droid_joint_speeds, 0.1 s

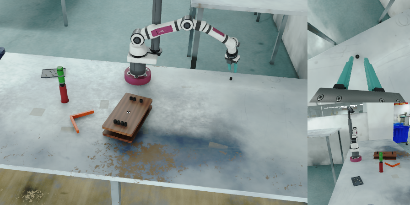R joints -88 62 54 8 63 92, -66 596 87, -33 22 -92, 55 83 0, 30. Camera 1758 244 1191, -79 -6 -62, -11 99 4

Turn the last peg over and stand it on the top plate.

[0.02, 0.04, -0.09, -0.04, 0.17, -0.27, 0.62]
